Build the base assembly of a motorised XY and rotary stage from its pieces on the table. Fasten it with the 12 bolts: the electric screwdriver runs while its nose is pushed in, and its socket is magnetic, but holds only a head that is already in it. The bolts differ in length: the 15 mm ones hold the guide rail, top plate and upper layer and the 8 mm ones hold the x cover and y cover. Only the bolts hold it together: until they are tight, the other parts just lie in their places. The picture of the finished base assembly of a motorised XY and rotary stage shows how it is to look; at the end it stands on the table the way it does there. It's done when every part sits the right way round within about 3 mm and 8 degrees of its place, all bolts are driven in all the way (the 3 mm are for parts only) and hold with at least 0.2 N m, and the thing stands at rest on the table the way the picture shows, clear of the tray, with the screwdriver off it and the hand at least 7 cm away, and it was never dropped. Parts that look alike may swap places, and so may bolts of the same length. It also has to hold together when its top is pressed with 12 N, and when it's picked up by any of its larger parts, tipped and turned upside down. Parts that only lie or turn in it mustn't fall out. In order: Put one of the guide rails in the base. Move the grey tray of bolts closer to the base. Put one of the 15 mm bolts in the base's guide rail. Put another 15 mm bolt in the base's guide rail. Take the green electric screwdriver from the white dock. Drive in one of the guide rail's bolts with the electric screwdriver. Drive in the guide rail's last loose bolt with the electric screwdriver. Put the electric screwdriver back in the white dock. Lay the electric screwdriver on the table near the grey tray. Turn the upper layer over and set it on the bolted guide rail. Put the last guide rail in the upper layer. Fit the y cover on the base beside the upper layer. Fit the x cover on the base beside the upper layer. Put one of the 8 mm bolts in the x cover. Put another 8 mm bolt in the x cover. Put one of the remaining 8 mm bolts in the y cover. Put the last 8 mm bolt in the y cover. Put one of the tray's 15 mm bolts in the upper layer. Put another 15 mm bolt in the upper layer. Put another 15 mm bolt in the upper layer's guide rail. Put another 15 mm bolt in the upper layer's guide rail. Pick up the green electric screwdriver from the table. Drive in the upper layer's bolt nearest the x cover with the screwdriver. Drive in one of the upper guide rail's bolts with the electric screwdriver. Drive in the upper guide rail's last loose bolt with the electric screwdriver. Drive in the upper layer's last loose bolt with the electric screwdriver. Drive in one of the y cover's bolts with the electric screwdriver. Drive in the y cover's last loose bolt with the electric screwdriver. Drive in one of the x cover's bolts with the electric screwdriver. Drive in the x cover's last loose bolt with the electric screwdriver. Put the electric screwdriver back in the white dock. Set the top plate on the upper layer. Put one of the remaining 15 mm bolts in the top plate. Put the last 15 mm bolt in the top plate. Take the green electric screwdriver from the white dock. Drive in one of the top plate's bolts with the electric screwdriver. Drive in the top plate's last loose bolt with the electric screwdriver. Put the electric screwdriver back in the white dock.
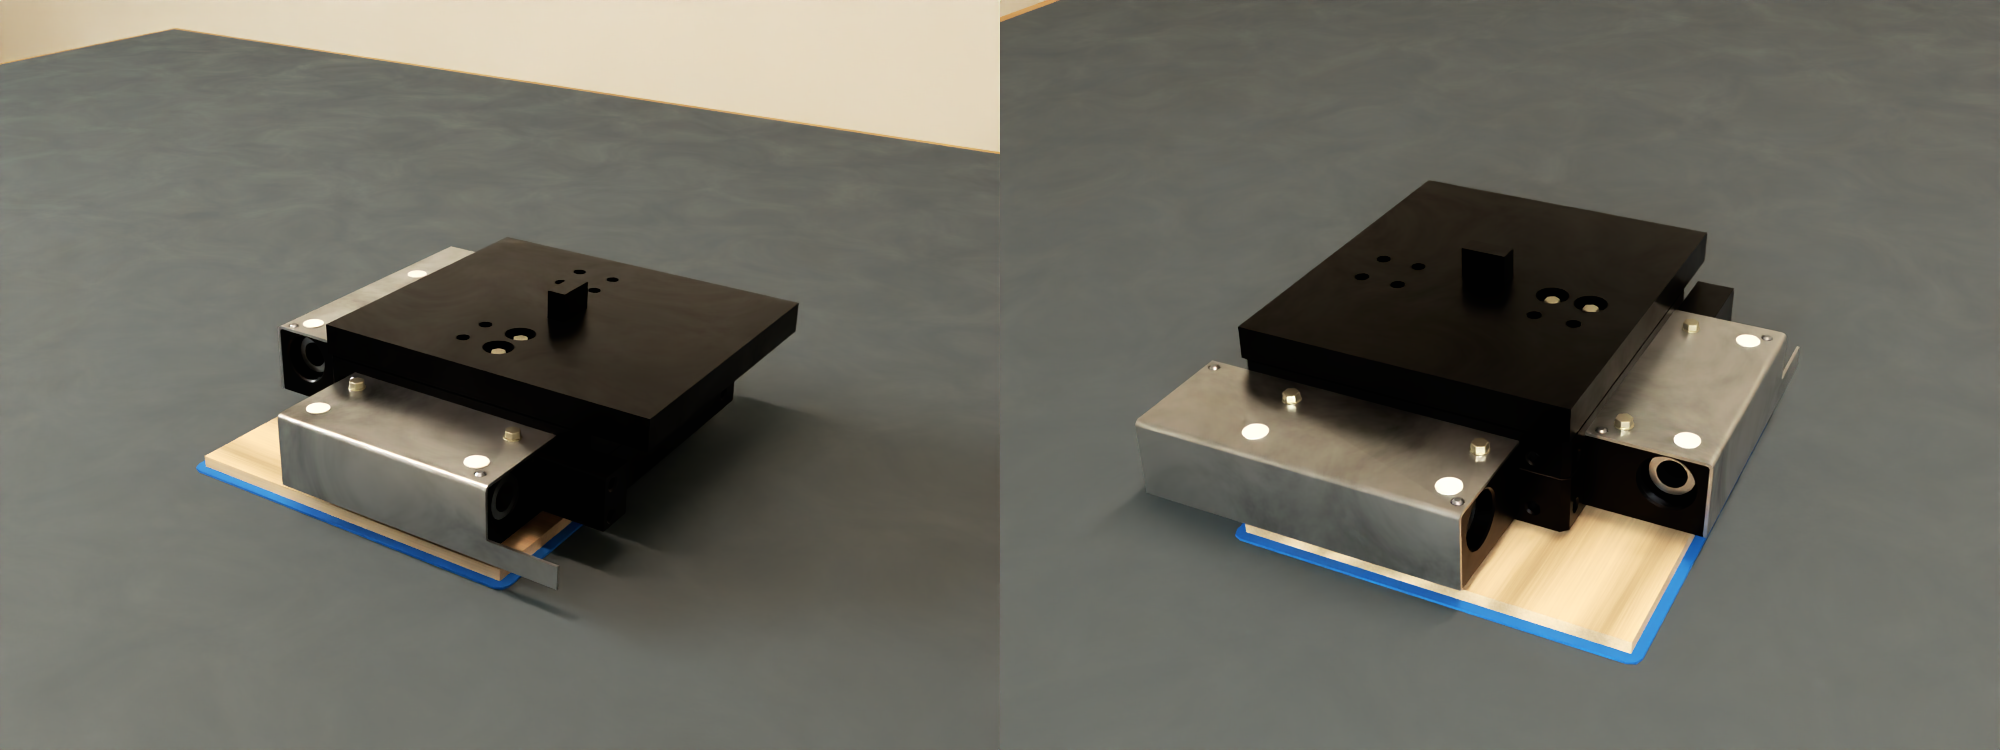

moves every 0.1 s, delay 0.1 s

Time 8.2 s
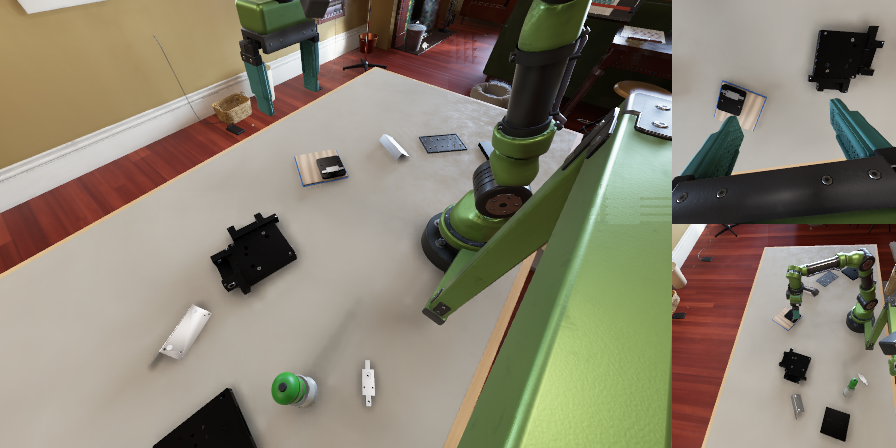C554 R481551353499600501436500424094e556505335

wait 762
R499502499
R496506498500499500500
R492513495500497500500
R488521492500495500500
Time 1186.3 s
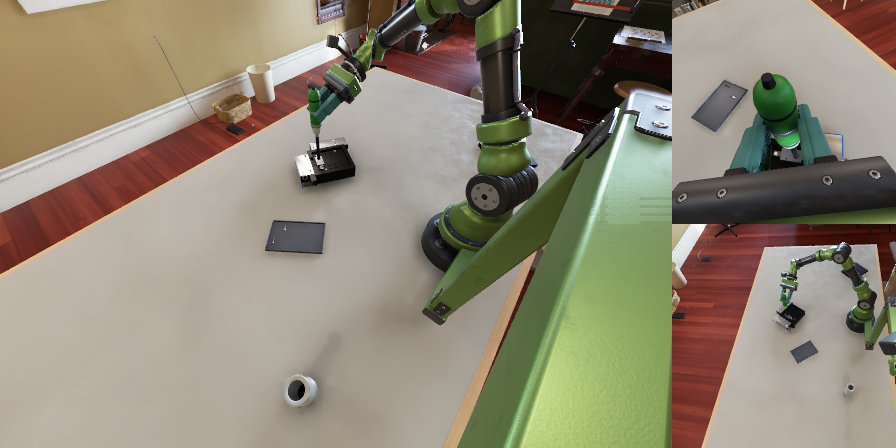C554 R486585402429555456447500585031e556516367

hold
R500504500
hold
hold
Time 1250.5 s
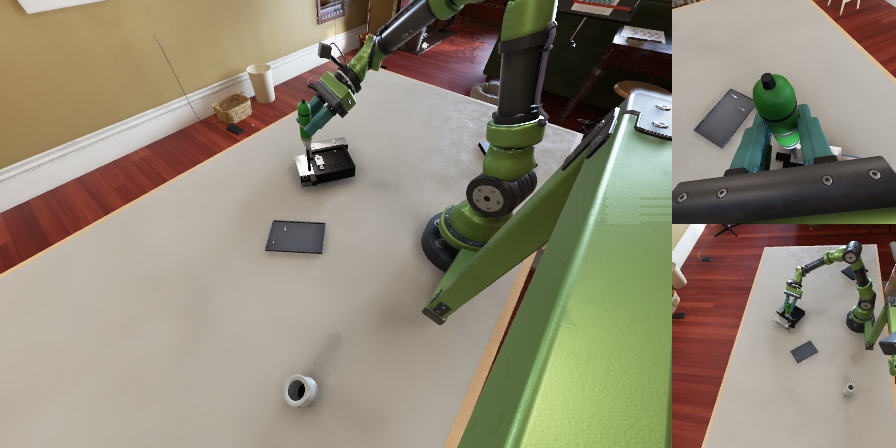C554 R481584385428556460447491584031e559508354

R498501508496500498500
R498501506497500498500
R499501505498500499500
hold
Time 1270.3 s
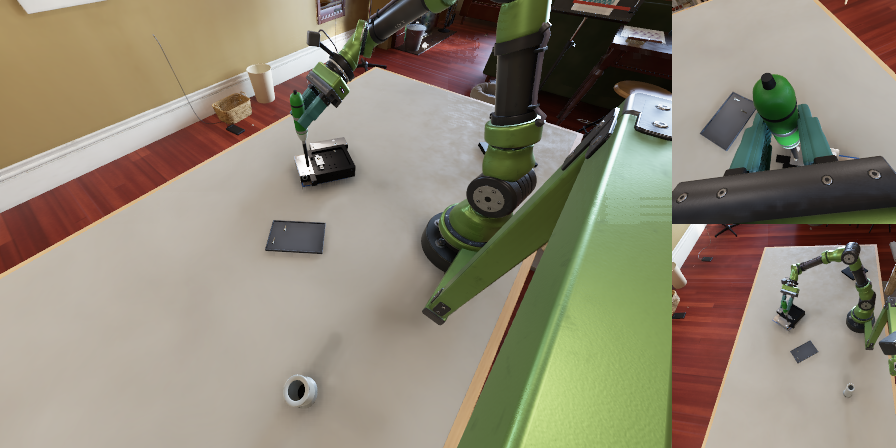C554 R477581385432561460447495584031e558509353

R499505496
R500504499
R500503500
hold
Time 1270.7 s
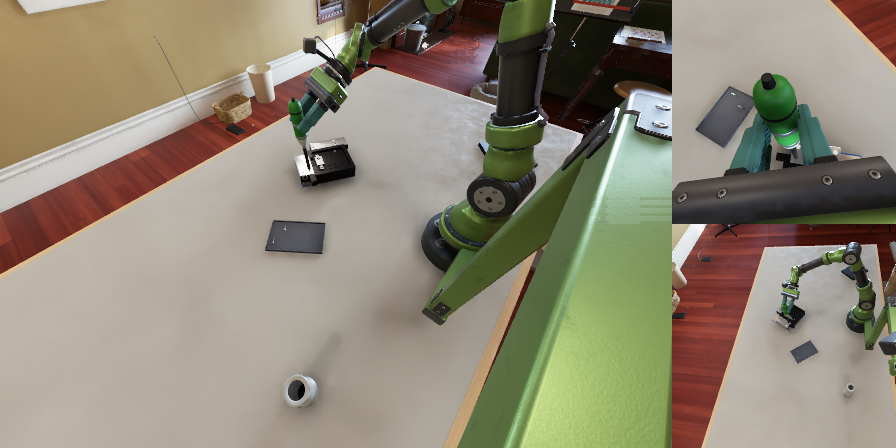C554 R477583384433564462446494584031e557509353

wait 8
R500500500
R500501500
hold
R501501500
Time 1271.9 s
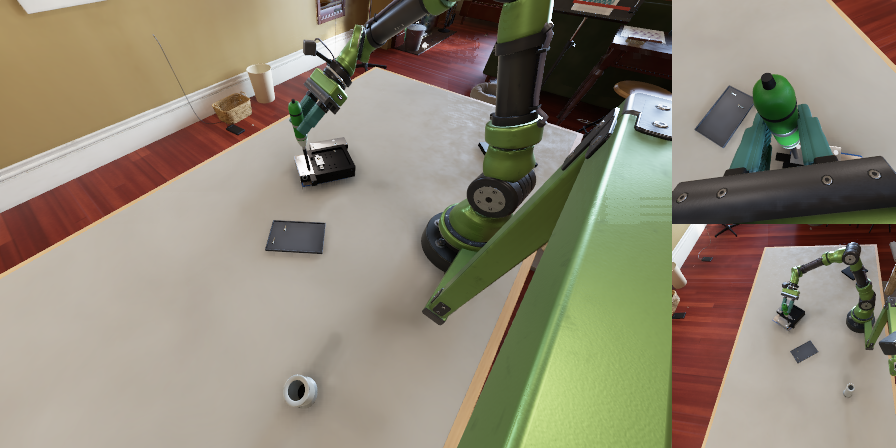C554 R477584384433564462446494584031e557509353

R501502500
hold
R500501501
R501501502499500500500
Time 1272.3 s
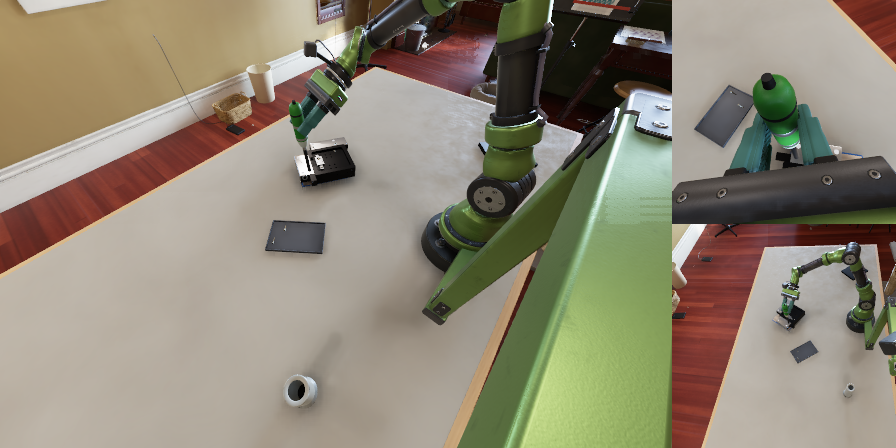C554 R477584384433564462446494584031e557509353

R502501503498500501500
R504501505497500502500
R504501506497500503500
R505501507497500503500
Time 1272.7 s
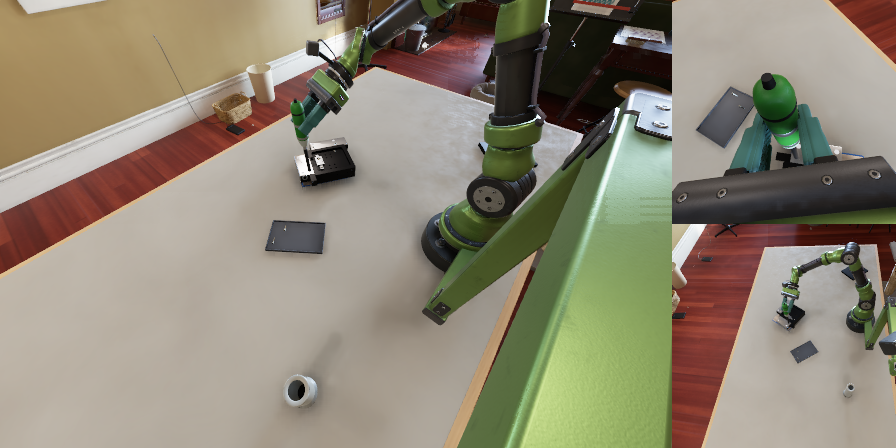C554 R478584385432561460446496584031e557509355

R505501506497500502500
R504501506498500502500
R503501504499500501500
hold
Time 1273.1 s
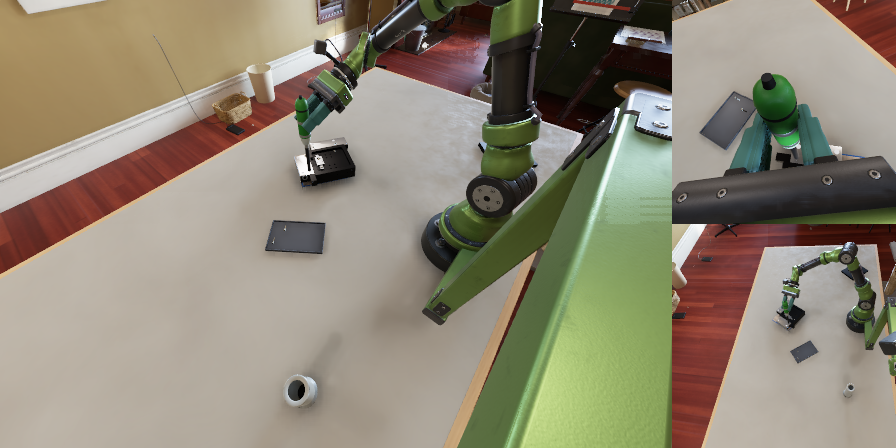C554 R480584388429555456446498584031e557511358

hold
R501502501501500499500
hold
hold
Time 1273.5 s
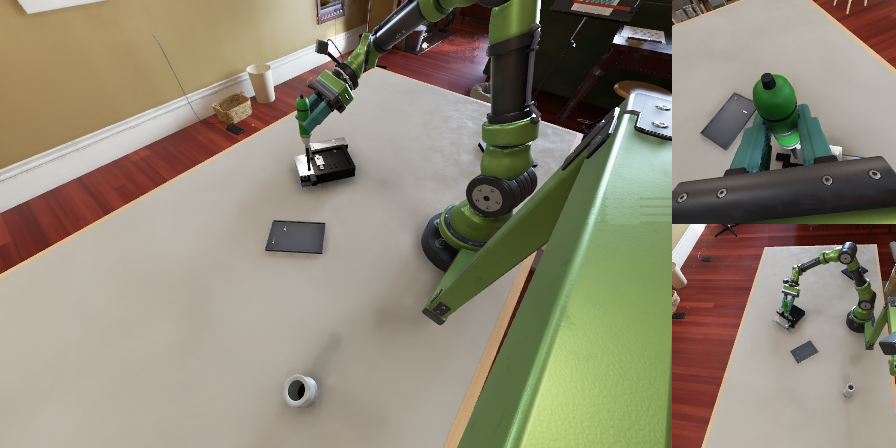C554 R480584388429554455446499584031e557511359

hold
R500504501
hold
hold
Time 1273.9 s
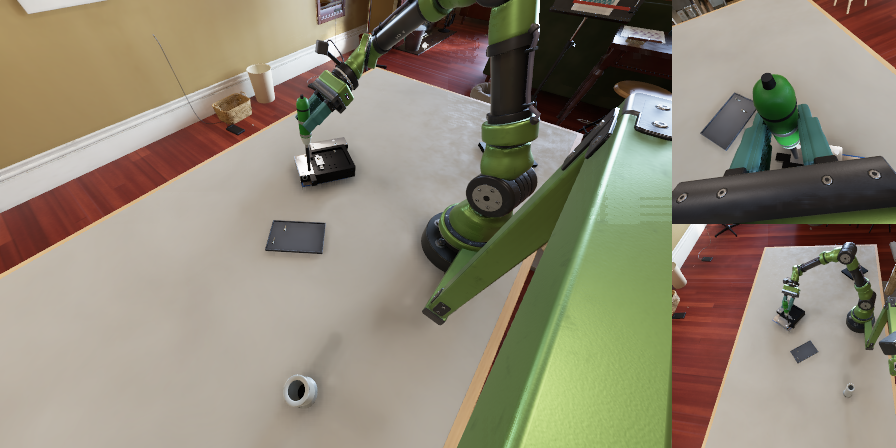C554 R480584388429554455446499584031e557511359

R501504500
hold
hold
hold
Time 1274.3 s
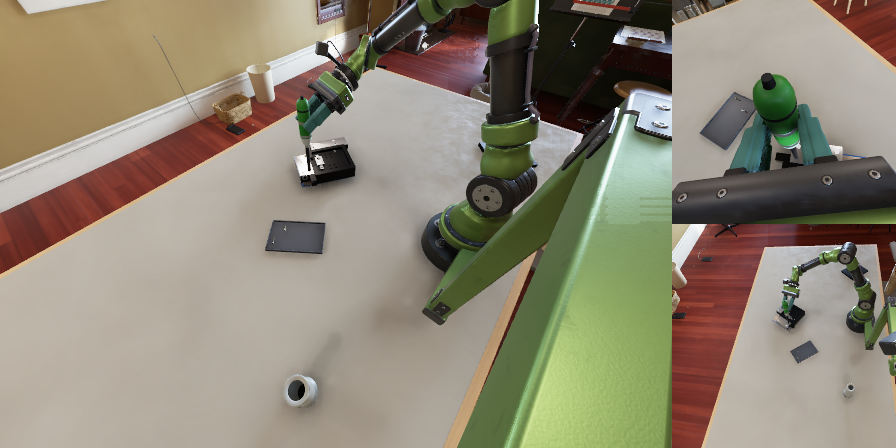C554 R480584388429554455446499584031e556511359

R501504501
hold
hold
R500505500
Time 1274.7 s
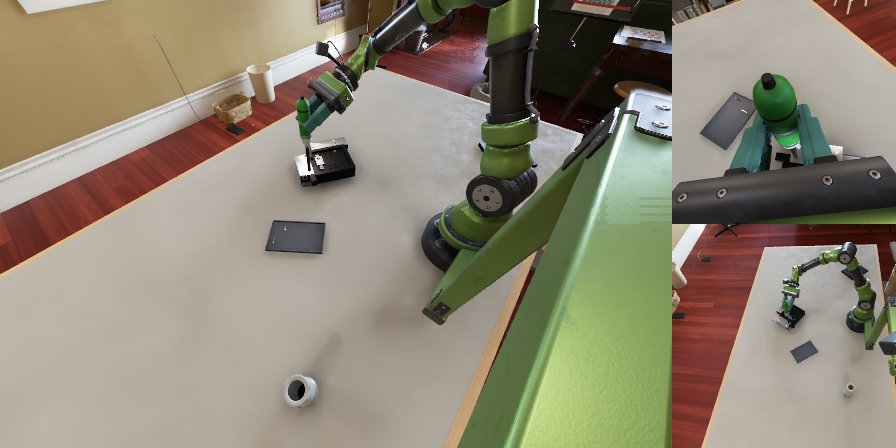C554 R480584388429554455446499584031e556511359

hold
hold
hold
hold
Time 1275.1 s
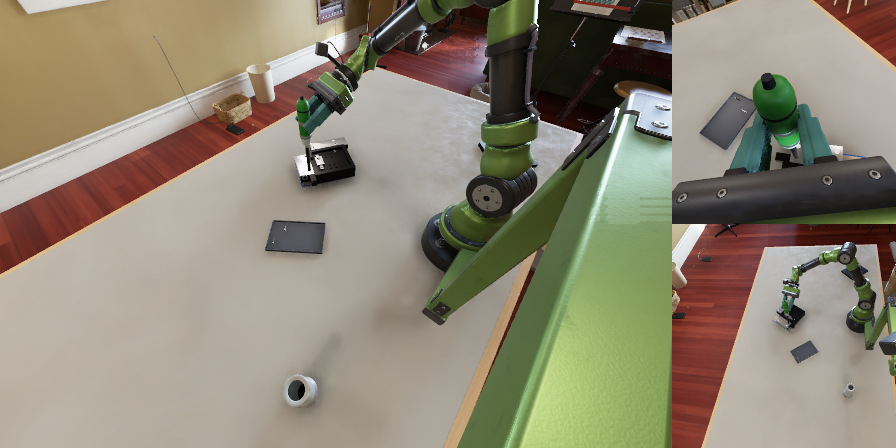C554 R480585388429554455446499584031e556511359

hold
R501505501
hold
hold
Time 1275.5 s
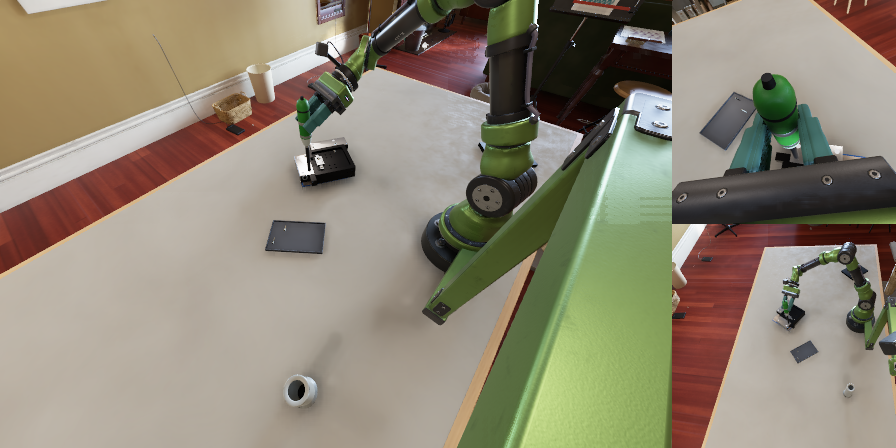C554 R480585388429554455446499584031e556511359

hold
R500504500
hold
R501505500
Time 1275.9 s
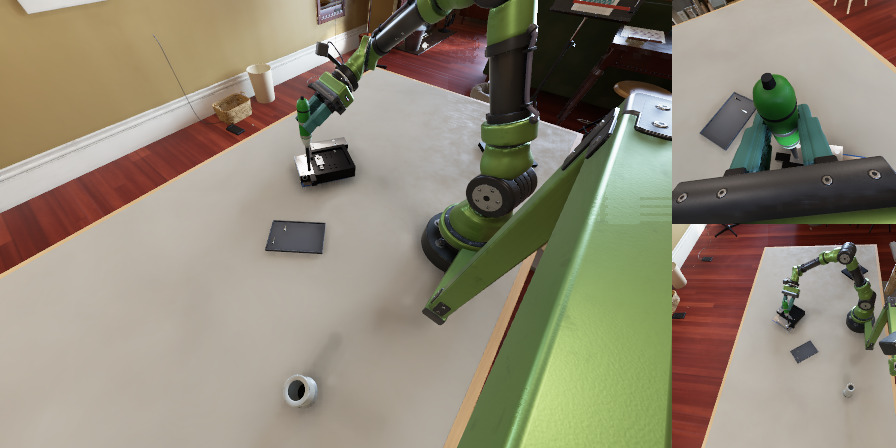C554 R480585388429554455446499584031e556511359

hold
hold
hold
hold
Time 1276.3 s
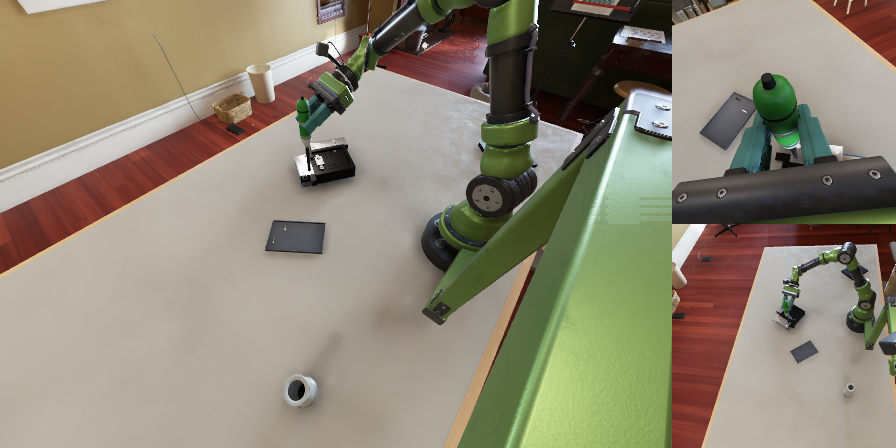C554 R480585388429554455446499584031e556511359

hold
hold
hold
hold
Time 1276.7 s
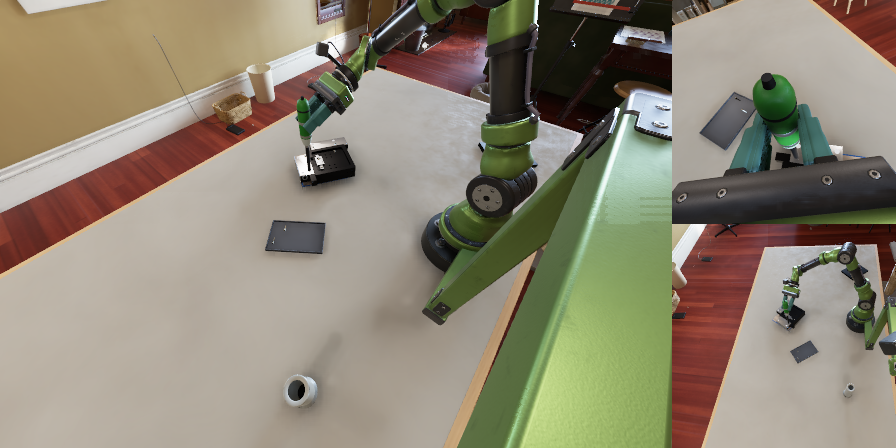C554 R480585388429554455446499584031e556511359

hold
hold
hold
hold
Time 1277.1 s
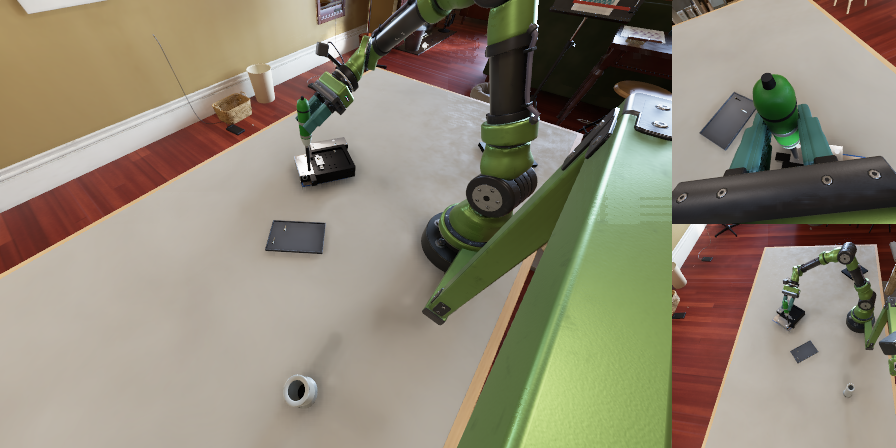C554 R480585388429554455446499584031e556511359

hold
hold
hold
hold
hold
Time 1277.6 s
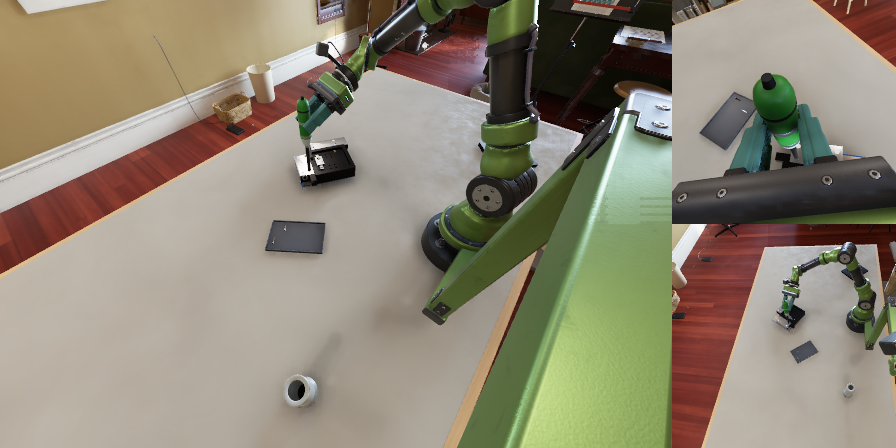C554 R480585388429554455446499584031e556511359

hold
hold
hold
hold
hold
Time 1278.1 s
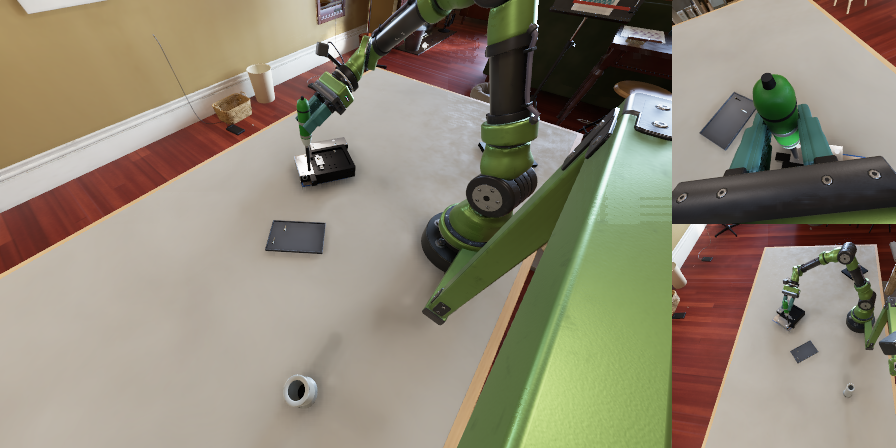C554 R480585388429554455446499584031e556511359

hold
hold
hold
hold
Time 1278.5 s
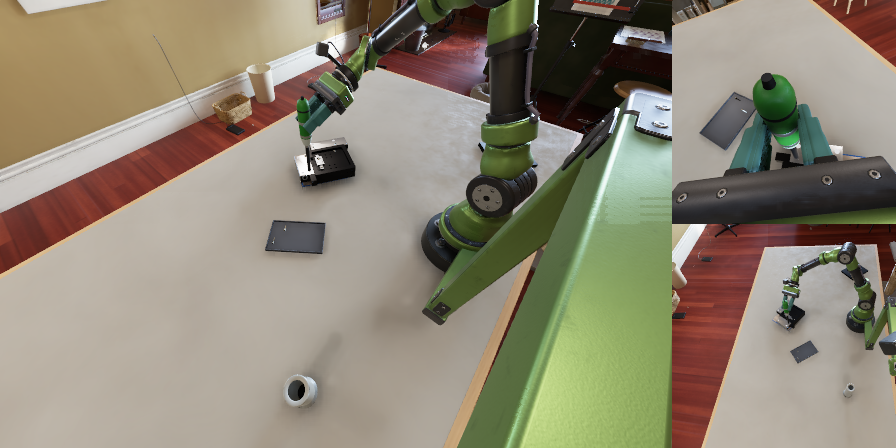C554 R480585388429554455446499584031e556511359

hold
hold
hold
hold
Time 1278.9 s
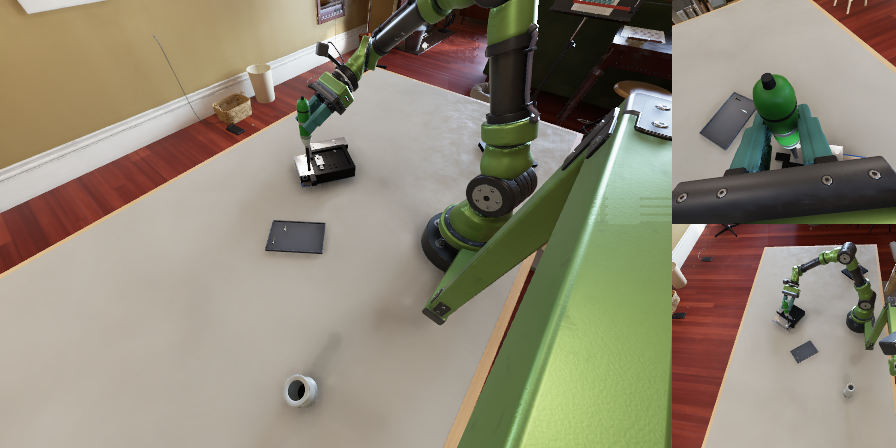C554 R480585388429554455446499584031e556511359

hold
hold
hold
hold
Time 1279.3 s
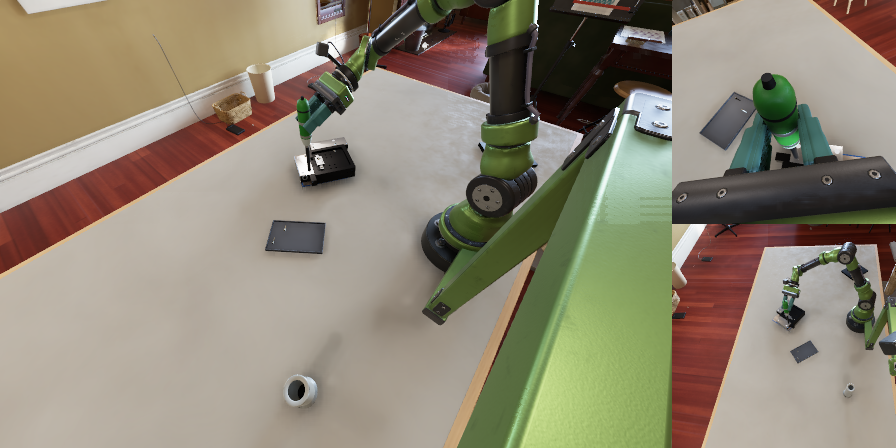C554 R480585388429554455446499584031e556511359

hold
hold
hold
hold
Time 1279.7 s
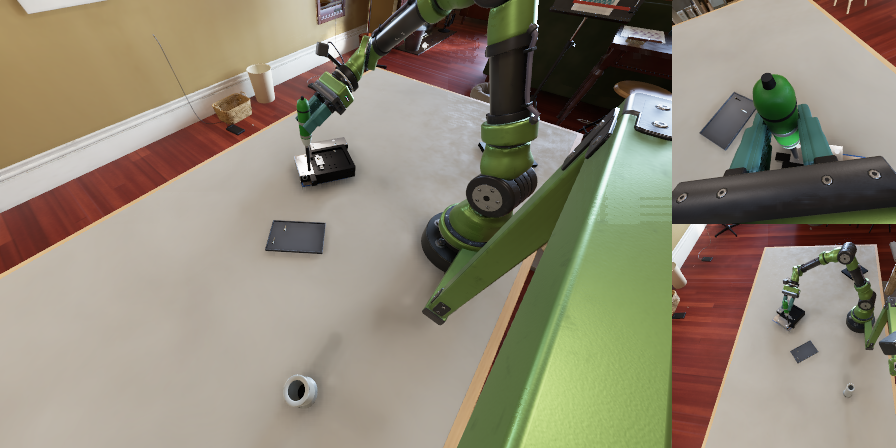C554 R480585388429554455446499584031e556511359

hold
hold
hold
hold
hold
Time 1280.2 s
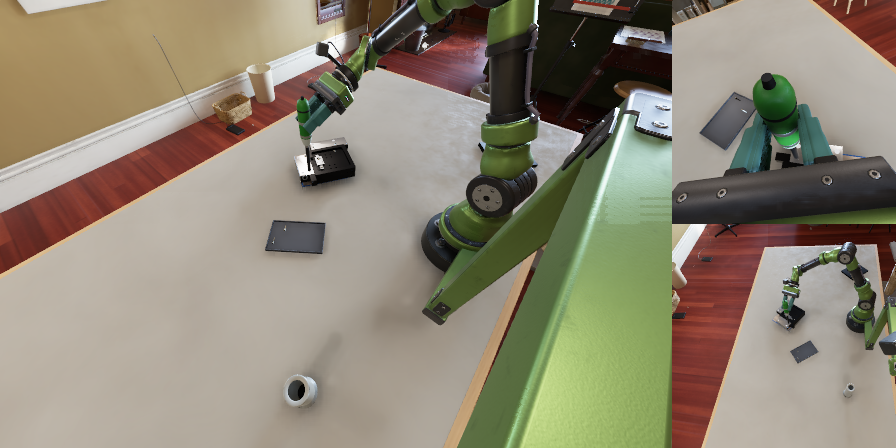C554 R480585388429554455446499584031e556511359

hold
hold
hold
hold
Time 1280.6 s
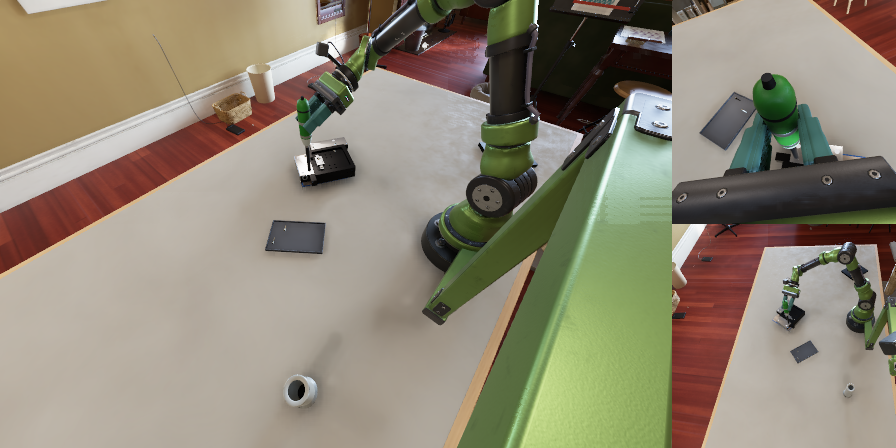C554 R480585388429554455446499584031e556511359

hold
hold
hold
hold
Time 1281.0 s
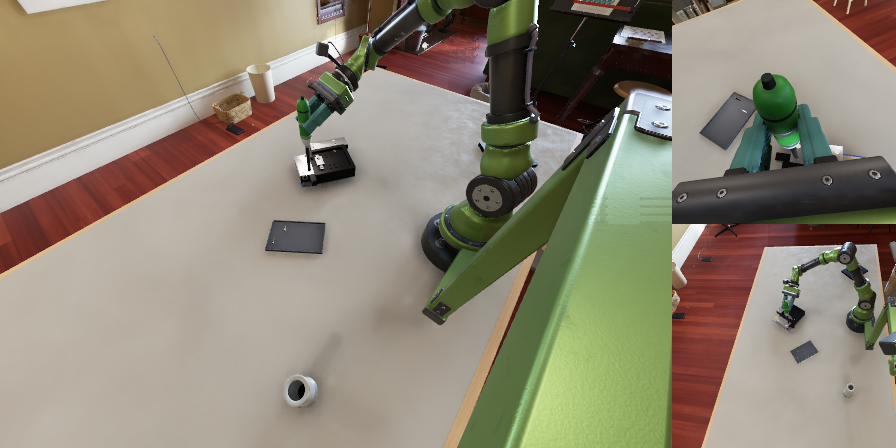C554 R480585388429554455446499584031e556511359

hold
hold
hold
hold
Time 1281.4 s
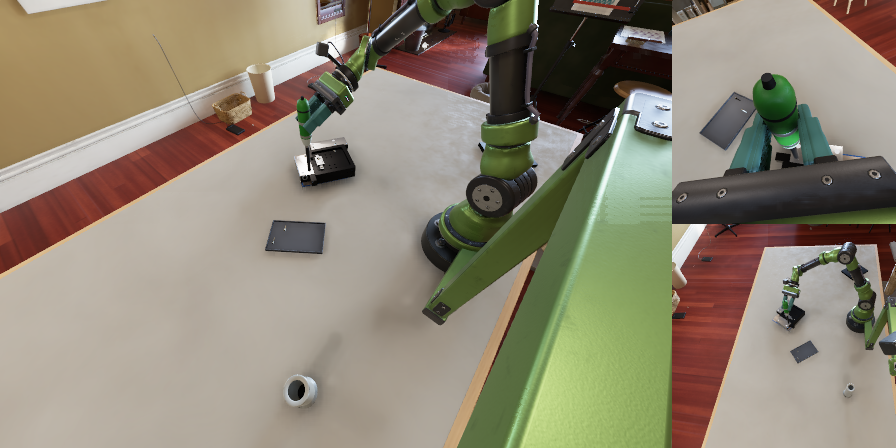C554 R480585388429554455446499584031e556511359

hold
hold
hold
hold
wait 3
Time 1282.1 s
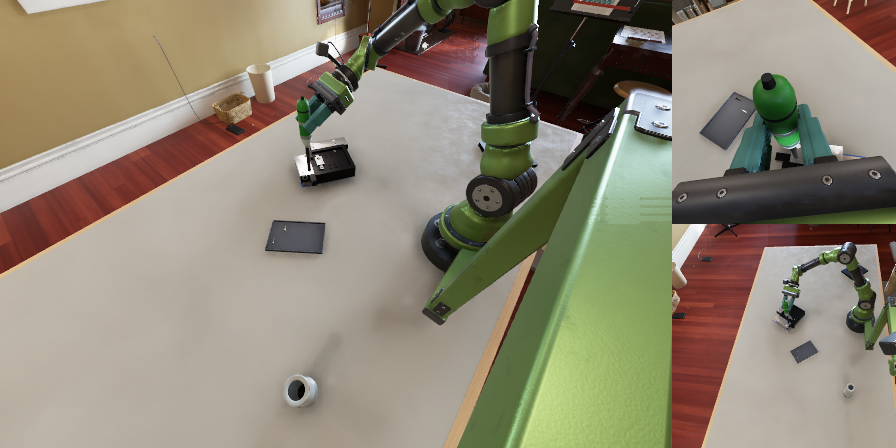C554 R480585388429554455446499584031e556511359

hold
hold
hold
R500504500
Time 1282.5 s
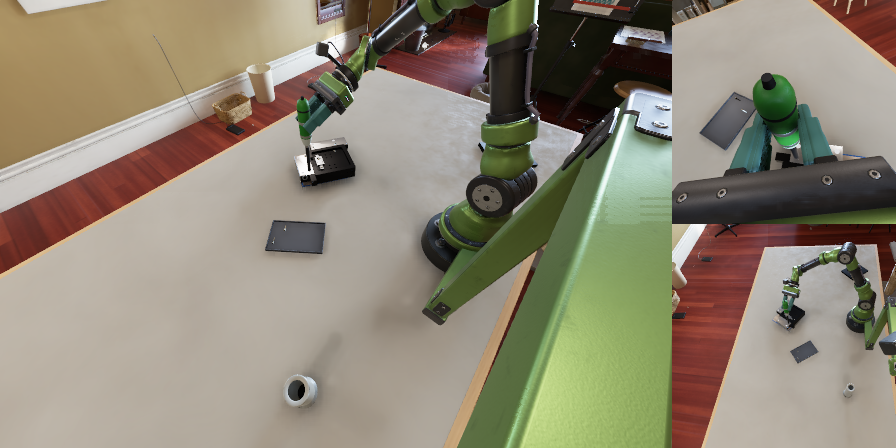C554 R480585388429554455446499584031e556511359

R500503500
R501502500
R501500501
hold
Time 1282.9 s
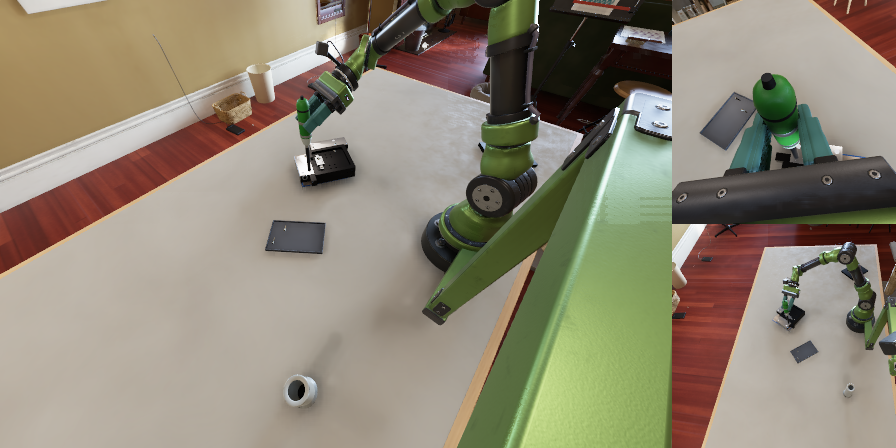C554 R480584388429554455446499584031e556511359

R500501501
R501501500
R501501500
hold
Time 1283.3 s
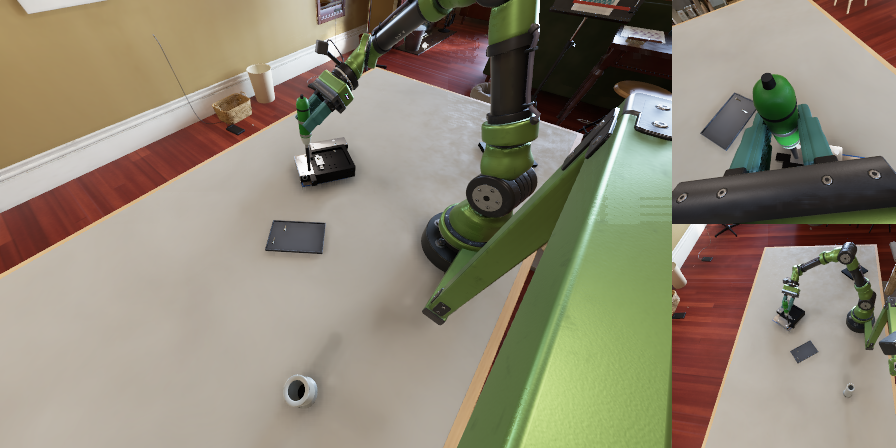C554 R480584388429554455446499584031e557511359

hold
hold
hold
hold
hold
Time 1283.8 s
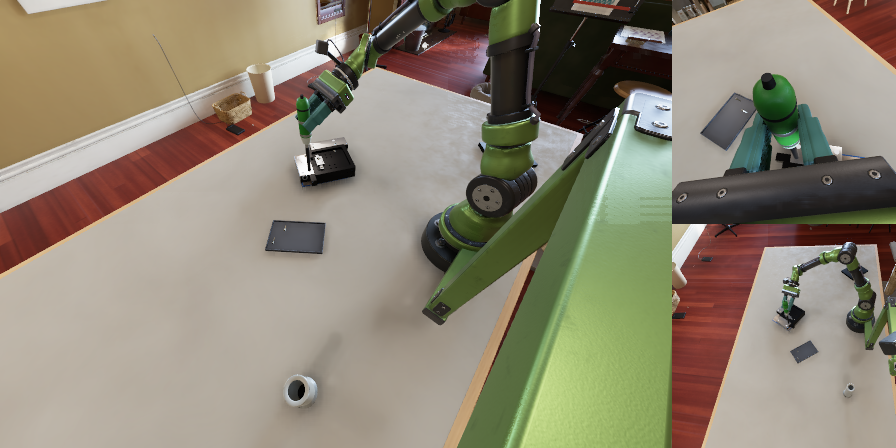C554 R480584388429554455446499584031e557511359

hold
hold
hold
hold
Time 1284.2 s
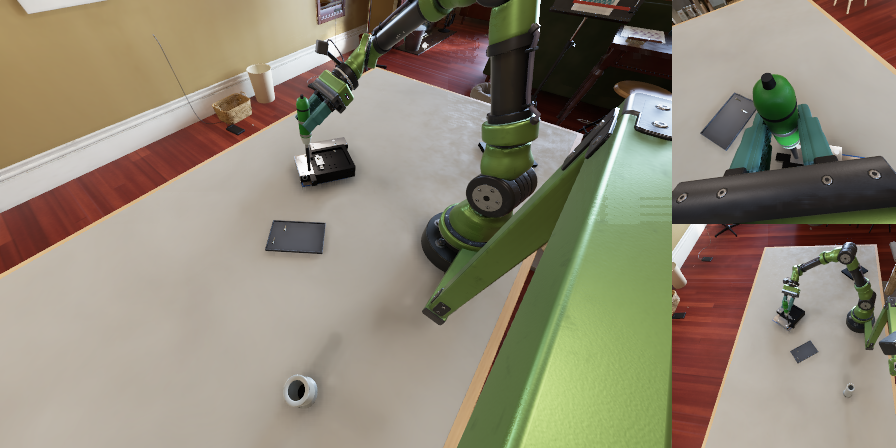C554 R480584388429554455446499584031e557511359

hold
hold
hold
hold
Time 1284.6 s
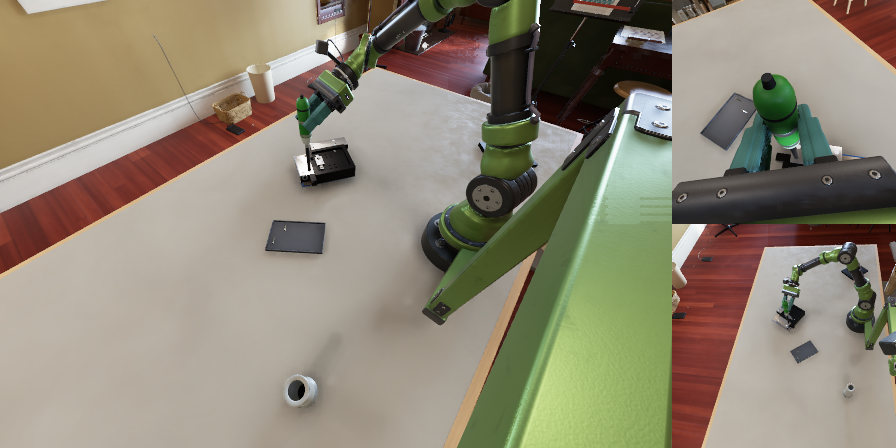C554 R480584388429554455446499584031e557511359

hold
hold
hold
hold
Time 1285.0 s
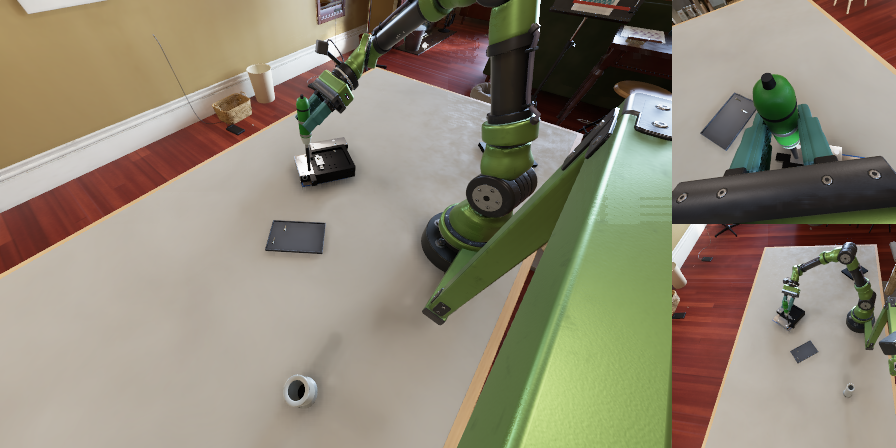C554 R480584388429554455446499584031e557511359

hold
hold
hold
hold
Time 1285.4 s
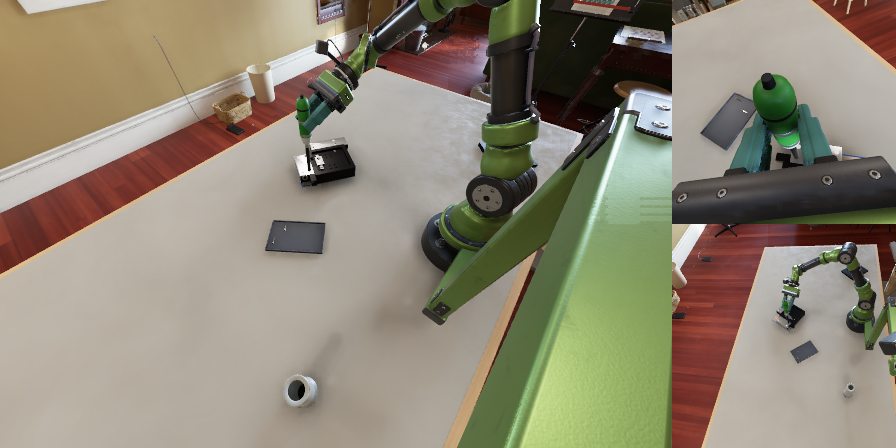C554 R480584388429554455446499584031e557511359

hold
hold
hold
hold
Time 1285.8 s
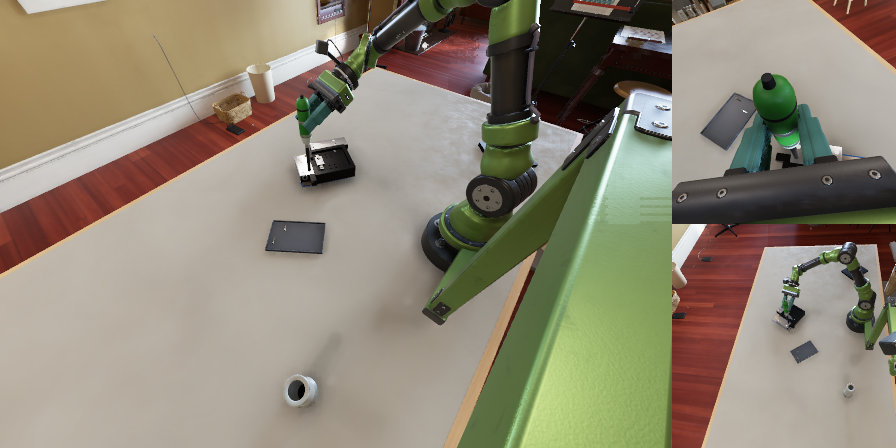C554 R480584388429554455446499584031e557511359

hold
hold
hold
hold
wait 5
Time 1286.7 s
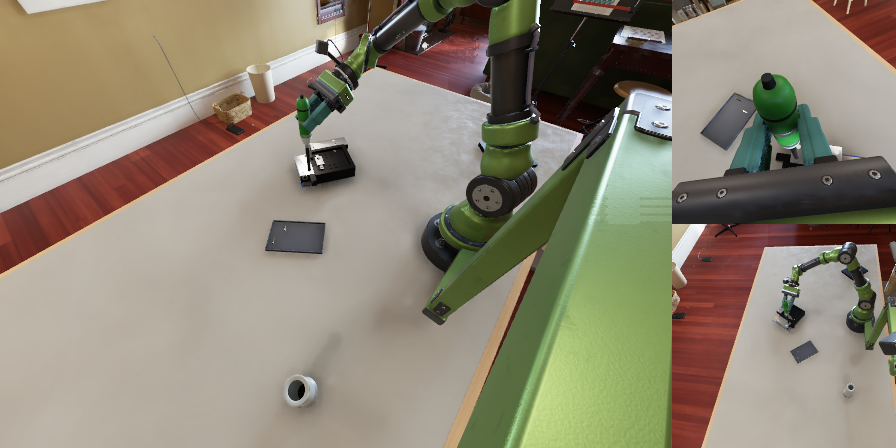C554 R480584388429554455446499584031e557511359

hold
hold
hold
hold
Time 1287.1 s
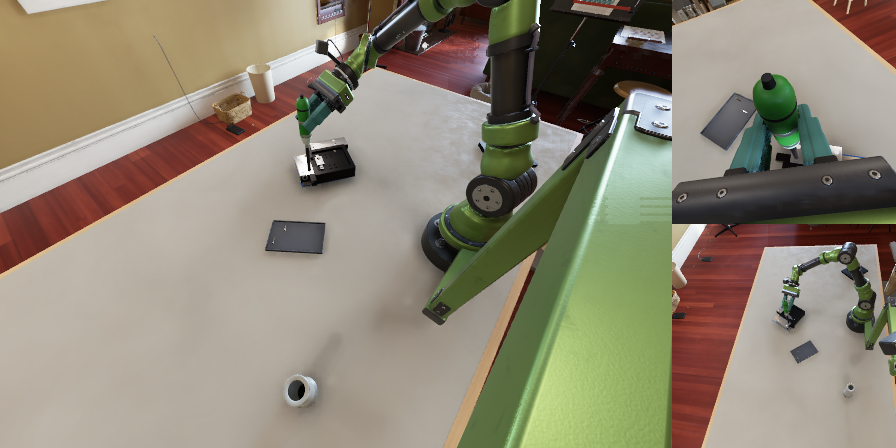C554 R480584388429554455446499584031e557511359

hold
hold
hold
hold
hold
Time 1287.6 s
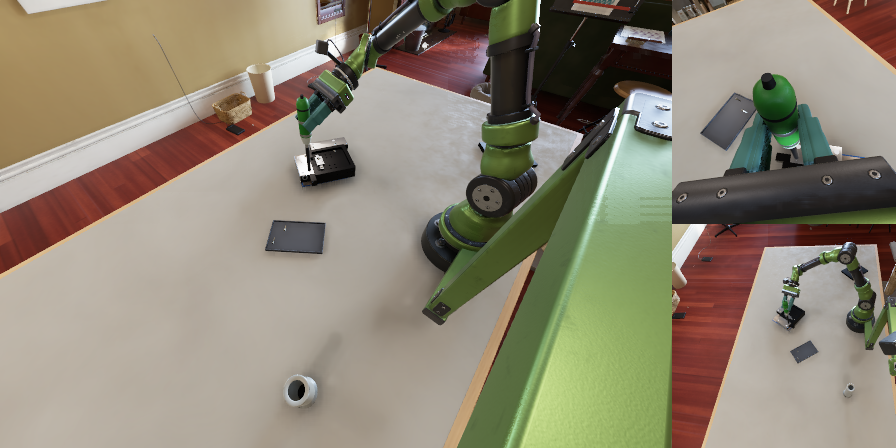C554 R480584388429554455446499584031e557511359

hold
hold
hold
hold
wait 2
